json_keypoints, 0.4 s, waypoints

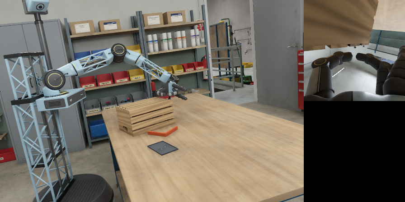R 803 -13 950, -19 -97 -17, 98 -17 -9, 8, tips 0 -17 158, 30 125 157, 0 14 160, -30 124 157. Base. Camera 860 -1593 1250, -10 97 -20, 99 7 -13
{"arm": {"points": [825.8, 103.6, 970.0, 789.6, -10.1, 951.4, 816.9, -15.0, 949.0], "thumb": [0.0, -16.8, 157.6], "index": [30.3, 125.0, 156.5], "middle": [0.0, 14.3, 160.2], "ring": [-30.3, 124.3, 157.1]}, "base": [0.0, 0.0, 0.000]}

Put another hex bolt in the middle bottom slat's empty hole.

{"arm": {"points": [819.6, 13.5, 1016.6, 785.3, -91.6, 968.2, 810.8, -93.8, 962.0], "thumb": [0.0, -15.8, 157.6], "index": [30.3, 125.6, 156.3], "middle": [0.0, 13.6, 160.2], "ring": [-30.3, 123.5, 157.9]}}
